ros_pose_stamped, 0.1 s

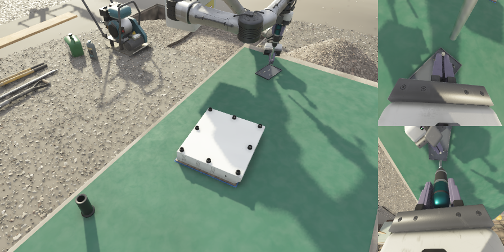R 487 29 273, -1 0 -100, 100 -7 -1, 31. L 486 67 80, 23 -85 -47, -97 -26 0, 2. Base. Camera 667 -1350 878, -32 63 -70, 89 45 -1
right_pose: {position: {x: 0.4870, y: 0.0289, z: 0.2726}, orientation: {x: -0.731, y: -0.682, z: 0.004, w: 0.001}}
right_gripper: {position: 0.0311}
left_pose: {position: {x: 0.4856, y: 0.0669, z: 0.0796}, orientation: {x: 0.682, y: -0.522, z: 0.408, w: 0.310}}
left_gripper: {position: 0.0018}
base: {forward: 0.0000, left: 0.0000, turn_left: 0.000}

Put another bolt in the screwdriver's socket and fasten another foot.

right_pose: {position: {x: 0.4887, y: 0.0477, z: 0.2746}, orientation: {x: -0.710, y: -0.704, z: 0.000, w: -0.001}}
right_gripper: {position: 0.0000}
left_pose: {position: {x: 0.4855, y: 0.0667, z: 0.0795}, orientation: {x: 0.680, y: -0.521, z: 0.411, w: 0.312}}
left_gripper: {position: 0.0000}
base: {forward: 0.0000, left: 0.0000, turn_left: 0.001}
